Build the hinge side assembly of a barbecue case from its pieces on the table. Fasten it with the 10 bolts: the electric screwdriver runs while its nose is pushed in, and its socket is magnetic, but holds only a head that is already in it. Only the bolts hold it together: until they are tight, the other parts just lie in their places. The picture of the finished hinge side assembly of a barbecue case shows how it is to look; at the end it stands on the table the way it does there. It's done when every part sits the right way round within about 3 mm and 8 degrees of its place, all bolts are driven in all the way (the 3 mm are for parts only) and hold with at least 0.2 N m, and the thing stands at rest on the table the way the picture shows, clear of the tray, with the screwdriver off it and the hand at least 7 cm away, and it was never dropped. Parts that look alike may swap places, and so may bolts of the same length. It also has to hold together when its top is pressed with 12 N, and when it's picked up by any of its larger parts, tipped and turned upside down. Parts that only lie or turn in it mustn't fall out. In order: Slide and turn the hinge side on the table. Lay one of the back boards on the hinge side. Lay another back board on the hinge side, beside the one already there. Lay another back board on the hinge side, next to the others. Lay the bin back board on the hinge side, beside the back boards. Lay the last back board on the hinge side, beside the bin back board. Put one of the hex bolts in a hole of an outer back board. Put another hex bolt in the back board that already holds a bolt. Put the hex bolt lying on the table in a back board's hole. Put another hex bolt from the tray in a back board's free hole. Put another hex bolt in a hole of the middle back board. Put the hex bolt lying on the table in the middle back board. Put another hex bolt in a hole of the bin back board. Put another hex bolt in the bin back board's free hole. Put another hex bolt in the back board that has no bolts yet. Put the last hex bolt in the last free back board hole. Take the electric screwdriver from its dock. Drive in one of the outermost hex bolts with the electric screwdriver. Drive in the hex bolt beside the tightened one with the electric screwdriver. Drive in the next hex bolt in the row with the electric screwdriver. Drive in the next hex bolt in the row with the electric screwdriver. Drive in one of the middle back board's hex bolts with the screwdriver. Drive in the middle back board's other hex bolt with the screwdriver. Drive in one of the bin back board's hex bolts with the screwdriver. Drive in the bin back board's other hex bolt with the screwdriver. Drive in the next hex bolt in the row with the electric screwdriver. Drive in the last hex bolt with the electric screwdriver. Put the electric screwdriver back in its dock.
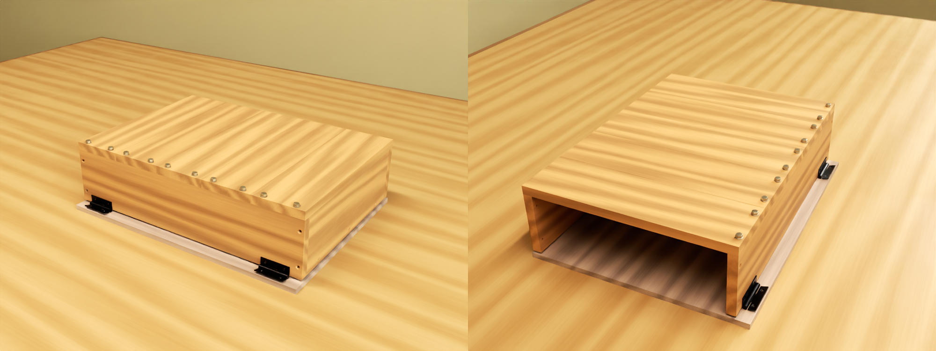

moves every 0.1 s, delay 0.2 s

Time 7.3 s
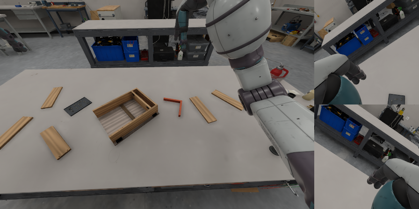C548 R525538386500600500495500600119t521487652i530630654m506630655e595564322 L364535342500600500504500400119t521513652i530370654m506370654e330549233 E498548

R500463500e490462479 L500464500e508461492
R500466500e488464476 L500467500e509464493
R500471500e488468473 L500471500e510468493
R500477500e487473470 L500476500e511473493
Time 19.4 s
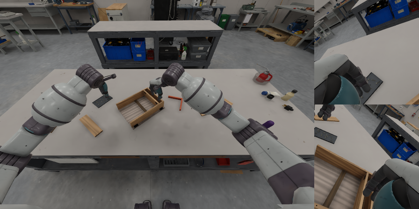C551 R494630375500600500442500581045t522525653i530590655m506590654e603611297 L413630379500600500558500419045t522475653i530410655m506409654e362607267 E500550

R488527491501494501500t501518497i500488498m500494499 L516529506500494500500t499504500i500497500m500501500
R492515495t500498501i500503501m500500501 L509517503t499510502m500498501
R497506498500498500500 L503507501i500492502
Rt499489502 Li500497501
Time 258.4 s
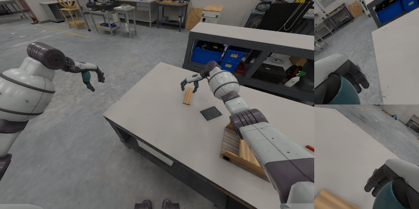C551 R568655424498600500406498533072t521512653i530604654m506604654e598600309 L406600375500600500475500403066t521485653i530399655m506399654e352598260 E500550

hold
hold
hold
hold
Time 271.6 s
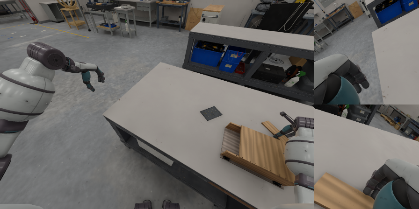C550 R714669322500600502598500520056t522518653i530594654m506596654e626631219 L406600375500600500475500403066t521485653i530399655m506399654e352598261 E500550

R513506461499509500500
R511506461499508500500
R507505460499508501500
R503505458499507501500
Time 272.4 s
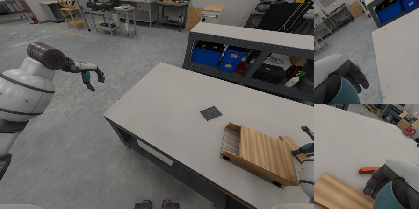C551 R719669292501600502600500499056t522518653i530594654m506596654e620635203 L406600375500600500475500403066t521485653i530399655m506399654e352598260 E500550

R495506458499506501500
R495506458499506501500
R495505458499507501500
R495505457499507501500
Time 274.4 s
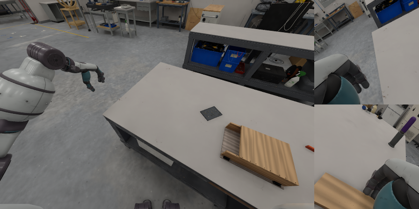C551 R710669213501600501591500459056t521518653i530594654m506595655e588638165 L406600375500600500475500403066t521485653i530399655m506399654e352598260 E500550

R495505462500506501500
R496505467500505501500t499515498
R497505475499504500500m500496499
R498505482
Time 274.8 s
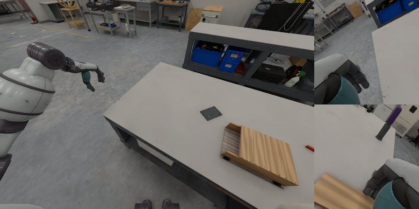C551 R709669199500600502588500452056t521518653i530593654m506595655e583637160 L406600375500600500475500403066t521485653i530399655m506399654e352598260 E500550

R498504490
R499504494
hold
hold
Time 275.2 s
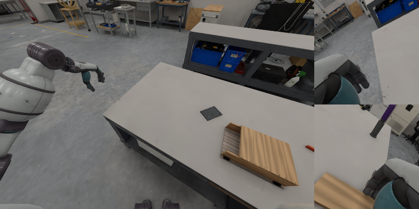C551 R708669195501600501587500450056t522518653i530594654m506595655e581637159 L406600375500600500475500403066t521485653i530399655m506399654e352598260 E500550

Re485538570
hold
Rm500495499
Rt501514498
Rt501513499
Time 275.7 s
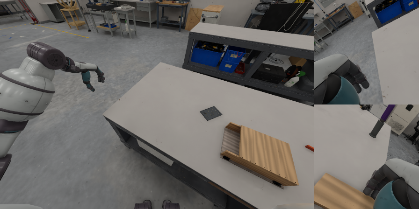C550 R708669195501600502587500450056t520519653i530594654m506596655e578646177 L406600375500600500475500403066t521485653i530399655m506399654e352598261 E500550

hold
Rt501513499
Rt501507500i500496500m500497500
Rt500500499i499500500m500499500
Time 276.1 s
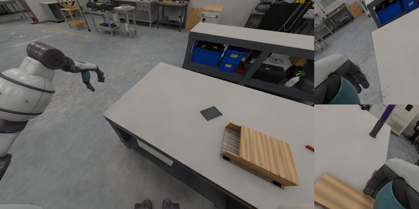C550 R708669195501600501587500450056t520519653i530595654m506597655e578646177 L406600375500600500475500403066t521485653i530399655m506399654e352598261 E500550

Rt500499500i500501500m500501500
hold
Rt500499500i500501500m500501500
Rt500499500i500501500m500502500
Rt500496500i500503500m500504500
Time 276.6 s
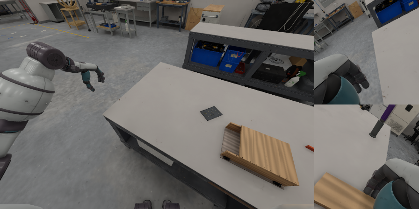C551 R708669194501600501587500450062t520517653i529598654m506600654e578646176 L406600375500600500475500403066t521485653i530399655m506399654e352598260 E500550

Ri500503500m500504500
Rt500496500i500503500m500504500
Rt500496500i500503500m500503501
R500503500t500494500i500506500m500505501
R500501500t501492500i500509500m500508501
R500497501t501495501i500505500m500506501
R501489501t501496500i500504500m500509500
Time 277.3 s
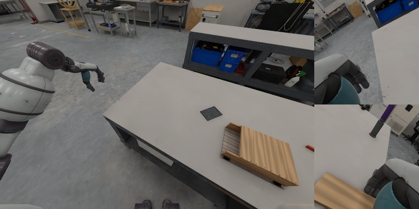C551 R708669194501600500587499450073t520511653i530604655m506603654e578646176 L406600375500600500475500403066t521485653i530399655m506399654e352598260 E500550

R501482502500499502500t501500500i500501500m500503499
R501478501499497503500t500498500i500503500m500502499
R500479499498493506500t500498500i500503500m500501500
R500482498496488509500t500497500i500504500
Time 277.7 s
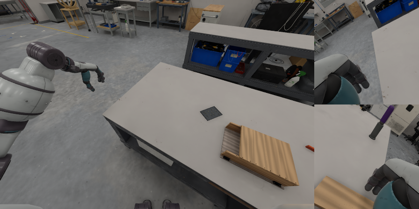C551 R708663195499600500588501452081t521507653i530608655m506610654e581645176 L406600375500600500475500403066t521485653i530399655m506399654e352598260 E500550

R501484498495486511500
R501486498495485511500t500498500i500502500m500501500
R501487498496484511500m500501500
R501489498496484511500
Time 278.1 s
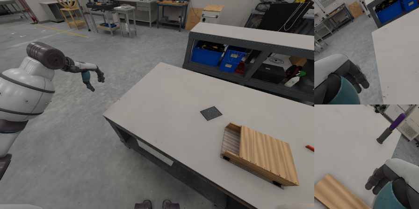C550 R708656194486599492594510468086t521505653i530611655m506611655e589639168 L406600375500600500475500403066t521485653i530399655m506399654e352598261 E500550

R500490498496484511500
R500491499497485511500
R500492499497484511500
R500492498497484511500
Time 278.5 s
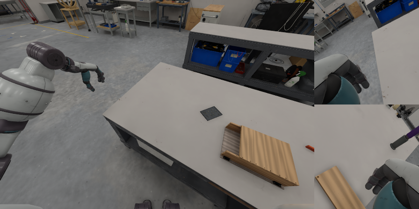C551 R707651193473594481596525491088t521504653i530612655m506612655e598632161 L406600375500600500475500403066t521485653i530399655m506399654e352598261 E500550

R500493498498484510500
R499494498499484510500
R499494498499483510500
R499494498499483510500
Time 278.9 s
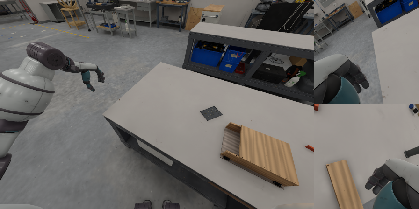C551 R707649192467590471592537510088t521504653i530612655m506612655e604625157 L406600375500600500475500403066t521485653i530399655m506399654e352598260 E500550

R500494498499484509500
R499495499499484509500
R499496499500483509500e513480488
R499497499500483509500e514473482
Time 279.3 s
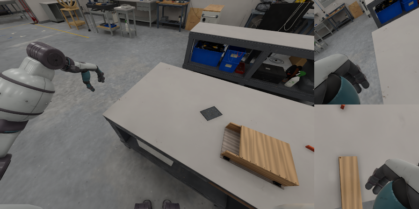C551 R706646191463585461582549530088t521504653i530612655m506612655e610619153 L406600375500600500475500403066t521485653i530399655m506399654e352598260 E500550

R498497497501483509500e514468478
R498497497501483509500e514467478
R498497497502483509500e513467480
R498498498502483508500e513467482
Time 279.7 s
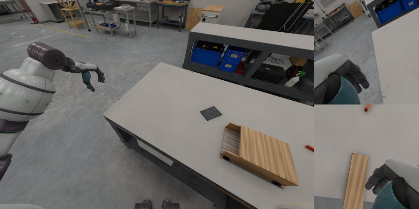C550 R705645190464580452565559549088t521504653i530612655m506612655e616607145 L406601375500600500475500403066t521485653i530399655m506399654e352598261 E500550

R498499498503483508500e511473486
R498499497503483508500
R498499498504483508500e508485495
R498499498504483508500e508478493
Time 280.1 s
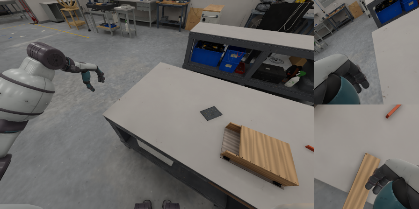C551 R705643188468577445543563564088t521504653i530612655m506612655e621595139 L406600375500600500475500403066t521485653i530399655m506399654e352598260 E500550

R498501497504483508500e508477492
R498500496505483507500
R497502496505483507500
R497501497506483507500
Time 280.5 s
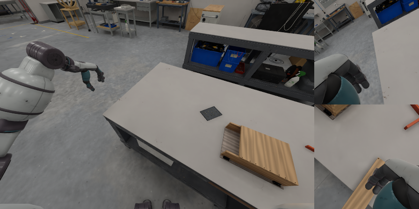C550 R704643187474577442519563576088t521504653i530612655m506612655e624588137 L406600375500600500475500403066t521485653i530399655m506399654e352598260 E500550

R497502497506483507500
R498503496506483506500
R498503496507483506500e503492499
R498503496507483506500e505484495
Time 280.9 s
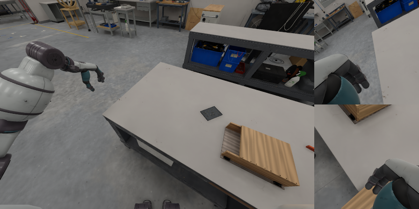C551 R703644186481580444494556582088t521504653i530612655m506612655e625587137 L406600375500600500475500403066t521485653i530399655m506399654e352598260 E500550

R497503496507483505500e505483495 Le500500500
R497506495507483505500
R497504497509484505500
R498507495509484505500
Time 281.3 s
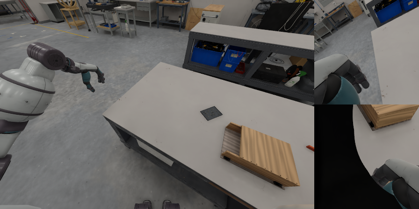C551 R702646185488585449469546583088t521504653i530612655m506612655e626582136 L406599375500600501475501403066t521485653i530399655m506399654e352598261 E500550

R498507496510484505500
R498507496510484504500
R498507495510484504500e501497499
R497508495510484504500e503488496
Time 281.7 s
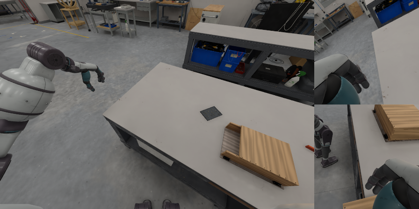C551 R702649183493591459448532579088t521504653i530612655m506612655e626583136 L406600375500600500475500403066t521485653i530399655m506399654e352598261 E500550

R497508495510484503500e503488497
R498509495511485502500 Le500497499
R499510495512485502500
R498514492512486503500
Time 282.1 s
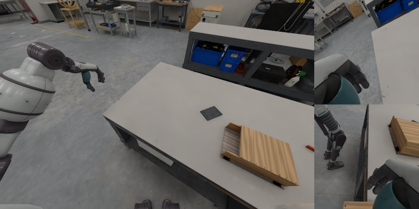C550 R701654183498596472430518569088t521504653i530612655m506612655e627582136 L406600376500600501475501403066t521485653i530399655m506399654e352598261 E500550

R498511496513485502500e501500501
R498515494513486501500e503492499
R499516494512487501500 Le500501500
R498515494511488501500e502500501
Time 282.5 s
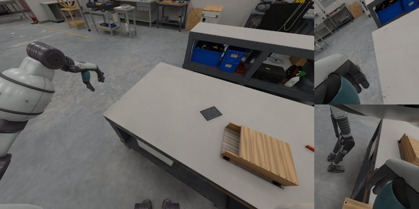C551 R700660181499599490417505555088t521504653i530612655m506612655e626583136 L406601376500600500475500403066t521485653i530399655m506399654e352599261 E500550

R499511496508491501500
R500503500
R500502500
hold
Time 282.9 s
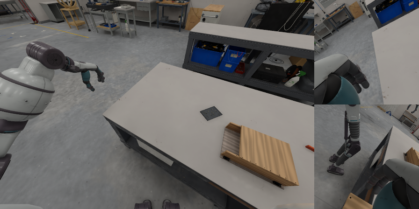C551 R700663180498600502411498545088t521504653i530612655m506612655e627582136 L406600375500600500475500403066t521485653i530399655m506399654e352598261 E500550

hold
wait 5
R500502500
R500507500500499499500
R501511500
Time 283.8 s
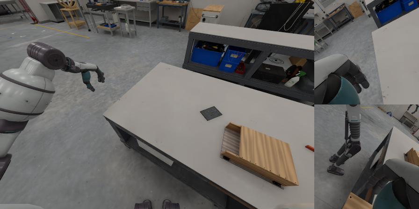C551 R700663180498600501411498545088t521504653i530612655m506612655e627582136 L406600375500600500475500403066t521485653i530399655m506399654e352598261 E500550

R501514500500499500500
R502514500500499500500
R501512501
R500509500
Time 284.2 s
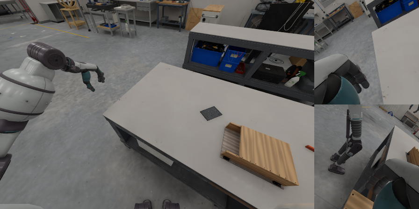C551 R700667179499600501410498544088t521504653i530612655m506612655e628584138 L406600375500600500475500403066t521485653i530399655m506399654e352598261 E500550

hold
hold
hold
hold
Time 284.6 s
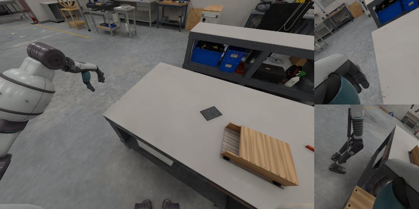C551 R700671179499600501410499543088t521504653i530612655m506612655e628585139 L406600375500600500475500403066t521485653i530399655m506399654e352598260 E500550

hold
Rt500503500i500498500m500498500
Rt500506500i500495500m500495500
Ri500495500
Rt500505500i500495500m500495500
Rt500505500i500495500m500495500
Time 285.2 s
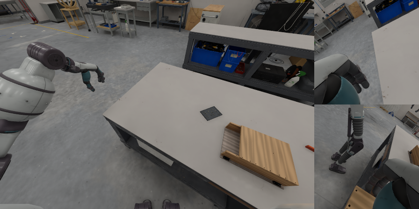C551 R700670179499600501410499543079t521508653i530608655m506608655e628585139 L406600375500600500475500403066t521485653i530399655m506399654e352598261 E500550

Rt500505500i500495500m500495500
Rt500505500i500495500m500495500
Rt500504500i500495500m500495500
Rt500504500i500495500m500495500
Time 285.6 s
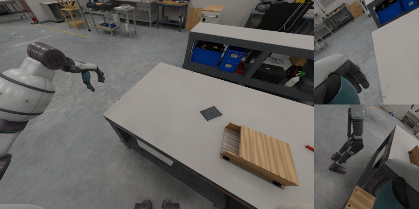C551 R700670179499600501410499543068t521514653i530602655m506602655e628585139 L406600375500600500475500403066t521485653i530399655m506399654e352598261 E500550

Rt500504500i500495500m500495500
Rt500504500i500495500m500495500
Rt500499500i501500500m500495500
Rt500505500i500497500m500499500
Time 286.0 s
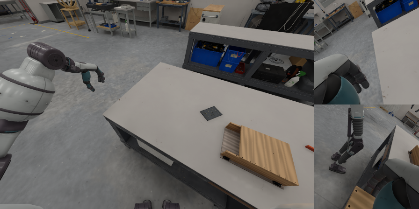C551 R700670179499600501410499543059t521517653i530597655m506597655e628585139 L406600375500600500475500403066t521485653i530399655m506399654e352598260 E500550

Rt501512499i500494499m500498499
Rt501518498i500490499m500496499
hold
Rt501517498i500488499m500493499
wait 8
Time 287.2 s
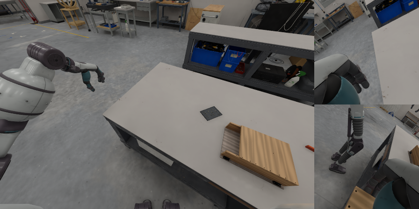C551 R700670179499600501410499543057t521518653i530595655m506596655e628585139 L406600375500600500475500403066t521485653i530399655m506399654e352598261 E500550

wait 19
R500499500 Lt500501500i500499500m500499500
R500496501 L502500500500500499500
R499490502t501518498 L504501499500500497500t500502500m500498500
R497482506499501500500 L507502499500500495500t500501500i500499500
R494475513499503501500 L509502499500500493500t500502500i500499500
R488472525498505503500 L511502499500500492500
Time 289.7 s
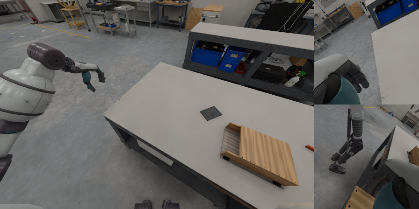C551 R700667180499600500410499544057t521518653i530595655m506596655e627583137 L408601375504600500475501403068t521486653i530398655m506397654e353599260 E500550

R482471533498507504500 L511503498500500491500i500498500m500499500
R477473539497508504500 L512504498500500491500
R474474540497509504500 L512503498500500492500t500501500
R472475541498509505500e496500497 L512503499500500492500
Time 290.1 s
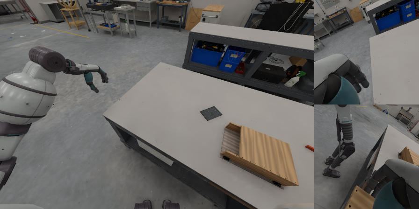C551 R693655192495600496414498552057t521519653i530595655m506596655e625582135 L413602374516599500475504403071t521487653i530396655m506397654e355603258 E500550

R471476540498509506500 L511503499500500491500e507512496
R470477541498509506500 L512502499500500491500
R470478540498509506500 L513506498499500492500
R469477542499508506500 L512500499501500492500
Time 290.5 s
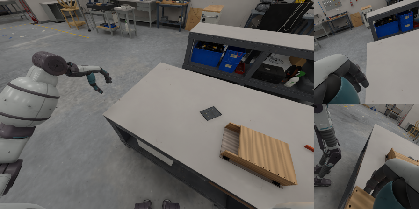C550 R681645208488599492422495562057t521519653i530595655m506596655e624582134 L418603374527596500475507403071t521488653i530396655m506396654e358608257 E500550

R468479540499508506500e500502502 L512504498500500492500
R468480540499508506500 L512504498500500491500e509513495
R468480540499509506500 L511502499500500491500
R468482539499509507500 L512508498499500491500
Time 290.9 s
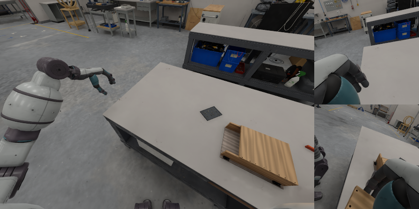C550 R668637226480598491429492570057t521519653i530595655m506596655e624584135 L424604374538592501476511403071t521488653i530396655m506396654e361613256 E500550

R468479540500508507500e504504506 L512500499501500491500
R468481539499508507500 L513504498500500492500
R467482539499508507500 L513505498500500492500
R466483539499508507500 L512503498500500492500
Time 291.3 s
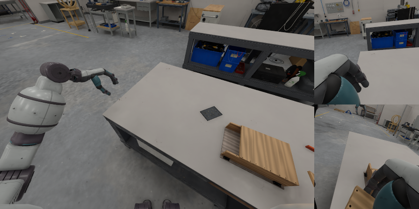C551 R654628240470595491439489578057t521519653i530595655m506596655e626584137 L429605372549587500478513403071t521488653i530396655m506396654e365617253 E500550

R465483538500508507500 L512504498500500491500
R465483538500507508500 L513504498500500491500
R465484538500507508500e508505511 L513504498500500491500
R465485538500507508500 L512503498500500492500
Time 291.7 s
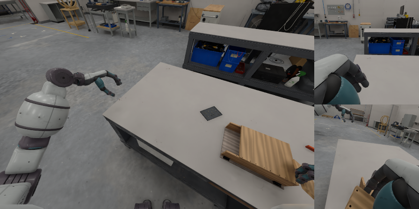C551 R640621256461592492448485584057t521519653i530595655m506596655e629587141 L435606372559581500479516403071t521488653i530396655m506396654e369622251 E500550

R464485538500507508500 L512503499500500492500
R463484538500507509500 L512502499500500492500
R462486538500507509500 L512504499500500491500
R462487538500507509500e510506516 L512504498500500491500
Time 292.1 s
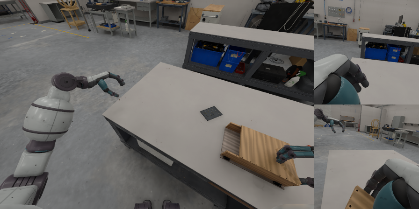C551 R624614271450586494458482589057t521519653i530595655m506596655e633588147 L440606371568574500481518403072t521488653i530396655m506396654e373627249 E500550

R462488537501506509500 L512504498500500491500
R461488536501506509500 L513504498500499492500
R461488536501506509500 L513504498500500492500
R461489535500506510500e512504522 L513504498500500492500
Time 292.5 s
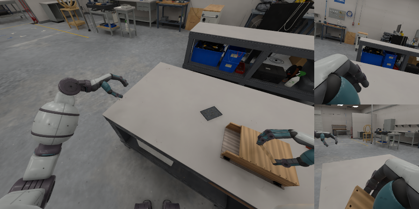C551 R608609286440580497468479592057t521519653i530595655m506596655e638590154 L446607370576565501484520403072t521488653i530396655m506396654e379632246 E500550

R460490535500505510500 L512503499500500491500
R459491535500505510500 L513504498500500491500
R459491535501505510500 L513505498500500491500
R459491535501505511500e514504530 L513504498500500492500
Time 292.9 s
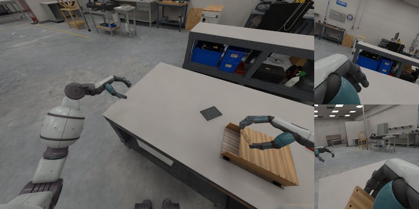C551 R591604300430571500476477594057t521519653i530595655m506596655e644592165 L451608370583555501486522403072t521488653i530396655m506396654e385637244 E500550

R458491534501504511500 L512503498500500492500
R458493534500504511500 L513503498500500491500
R458493534500504511500 L513503499500500491500
R458495534501503511500 L513505499500500492500e522510493
